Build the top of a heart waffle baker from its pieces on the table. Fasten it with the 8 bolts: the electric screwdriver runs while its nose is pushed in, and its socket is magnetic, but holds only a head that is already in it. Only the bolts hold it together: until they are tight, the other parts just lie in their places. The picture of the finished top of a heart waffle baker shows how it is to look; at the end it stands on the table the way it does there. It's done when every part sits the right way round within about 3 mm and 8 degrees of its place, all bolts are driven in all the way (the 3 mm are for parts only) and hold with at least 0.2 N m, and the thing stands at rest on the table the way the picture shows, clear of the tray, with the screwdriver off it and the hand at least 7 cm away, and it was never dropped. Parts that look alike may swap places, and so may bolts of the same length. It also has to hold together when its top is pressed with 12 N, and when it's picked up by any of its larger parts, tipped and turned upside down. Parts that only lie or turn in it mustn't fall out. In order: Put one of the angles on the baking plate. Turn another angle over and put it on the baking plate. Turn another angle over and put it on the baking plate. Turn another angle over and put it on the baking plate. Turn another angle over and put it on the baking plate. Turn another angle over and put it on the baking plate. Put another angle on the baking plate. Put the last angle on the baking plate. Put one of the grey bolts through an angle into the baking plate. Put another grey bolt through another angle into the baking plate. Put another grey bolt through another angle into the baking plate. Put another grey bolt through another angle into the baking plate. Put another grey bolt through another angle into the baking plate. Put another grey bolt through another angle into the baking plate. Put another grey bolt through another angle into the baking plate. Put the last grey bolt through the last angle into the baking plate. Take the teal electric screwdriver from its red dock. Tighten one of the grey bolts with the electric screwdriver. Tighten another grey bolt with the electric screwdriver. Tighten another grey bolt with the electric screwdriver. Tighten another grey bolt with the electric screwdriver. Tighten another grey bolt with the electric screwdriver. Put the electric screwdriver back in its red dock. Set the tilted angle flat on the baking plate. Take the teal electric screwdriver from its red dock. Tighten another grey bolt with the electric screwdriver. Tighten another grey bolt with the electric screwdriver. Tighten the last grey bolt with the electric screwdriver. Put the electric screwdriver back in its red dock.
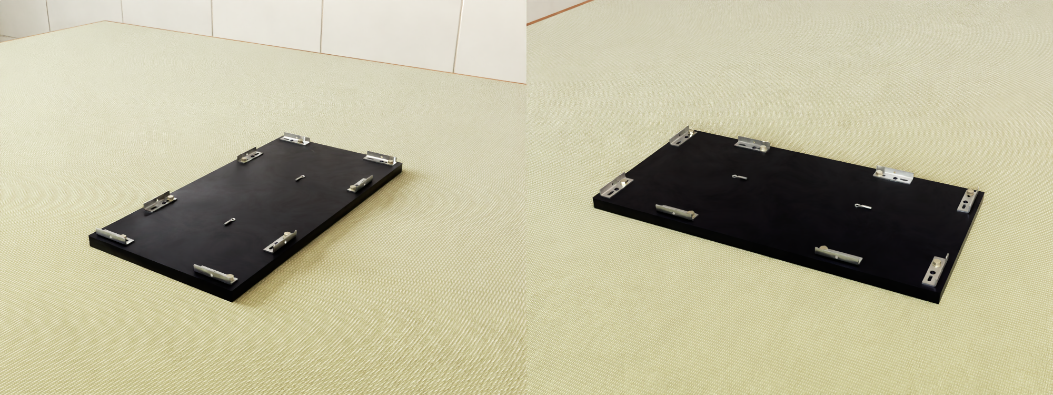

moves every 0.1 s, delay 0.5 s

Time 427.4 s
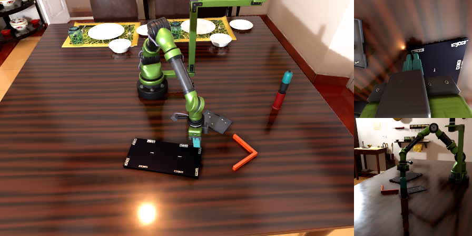C544 R520706424509600498483499401006e482602478

hold
hold
hold
hold
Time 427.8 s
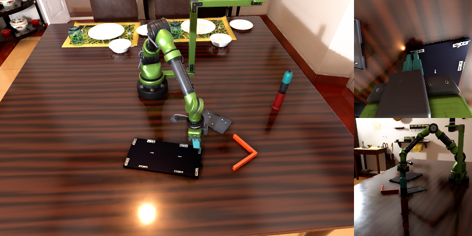C544 R520708424510600498483499402006e482603477

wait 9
R500501500
R501502499
R501503499
R501503500
R500503500
R500503500
R500503500
R500503500
R500504500
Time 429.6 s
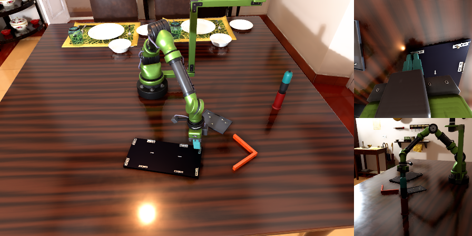C544 R521709424510600498483500402006e482604477

hold
R500503500
hold
hold
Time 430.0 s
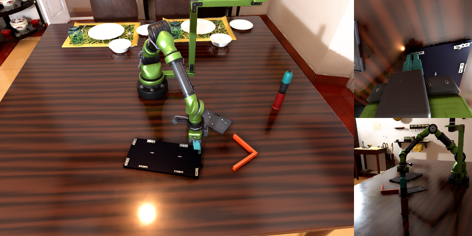C544 R521710424510599498483499402006e482604476

hold
hold
hold
R500502500
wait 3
Re495502497
hold
hold
R500502501500500500504
hold
hold
R500500501
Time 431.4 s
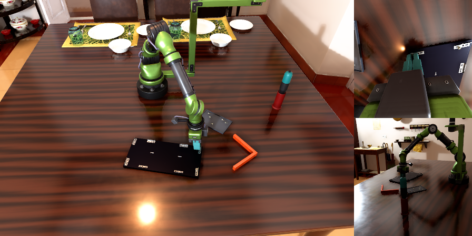C544 R521710424510599498483500402006e481604476

R500498501500500500540
R500496500500500500540
R500497500500500500536
R501498499
hold
R500500500
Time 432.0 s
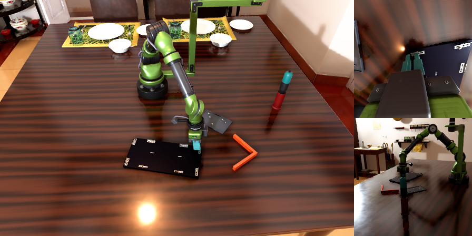C544 R521710424510599498483499402010e481604476

hold
hold
hold
hold
